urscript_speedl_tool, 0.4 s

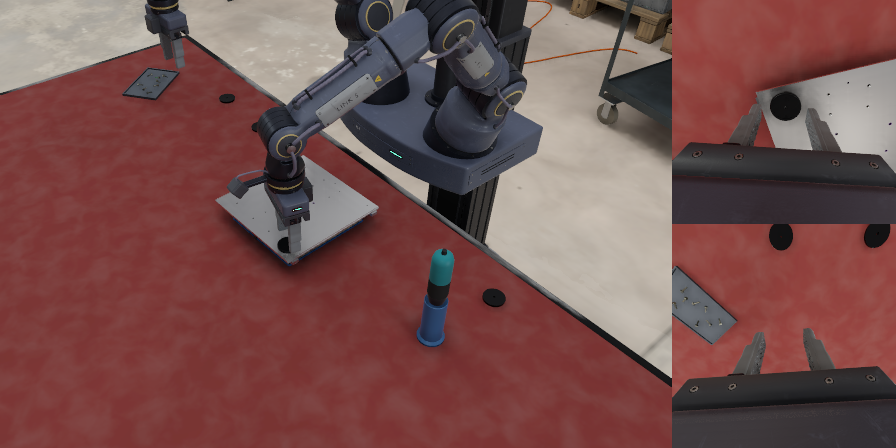R -381 715 1381, 1 100 0, 64 -1 -77, 46. L -84 800 860, 0 100 0, -39 0 92, 54. Base. Camera 872, 0 67 74, 100 0 0

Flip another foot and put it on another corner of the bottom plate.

speedl(in_tool([0.000, -0.001, 0.000, 0.00, 0.00, 0.00]), a=5) # right
rq_move(149) # right
speedl(in_tool([-0.124, -0.093, -0.050, 0.00, 0.00, -0.50]), a=5) # left
rq_move(121) # left
set_base([0.000, 0.000, 0.000])
